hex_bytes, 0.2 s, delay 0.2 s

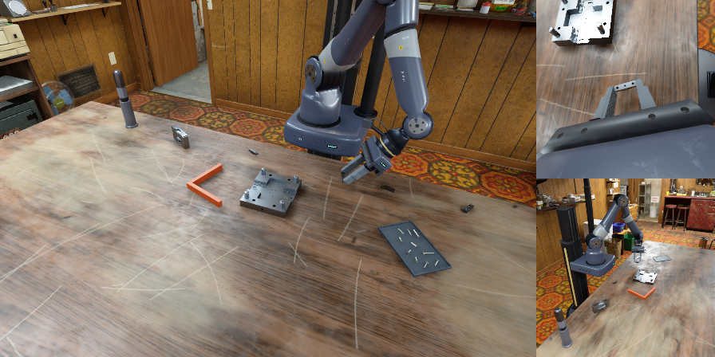R 237 517 714, -65 75 7, 8 -2 100, 37. Base. Camera 1318, 1 60 80, 100 -2 0

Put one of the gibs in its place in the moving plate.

8417CB7EA7F2643745FFF800800800
